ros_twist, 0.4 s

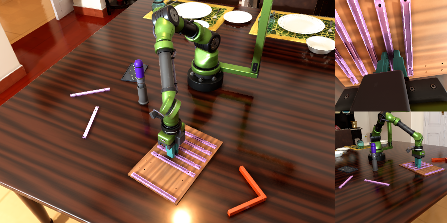R 475 37 20, 0 0 -100, 98 -20 0, 13. Camera 1064 321 819, -66 -33 -68, -41 91 -4

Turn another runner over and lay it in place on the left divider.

twist: {linear: {x: 0.000, y: -0.001, z: 0.001}, angular: {x: 0.01, y: 0.00, z: 0.00}}
gripper: {position: 0.028}
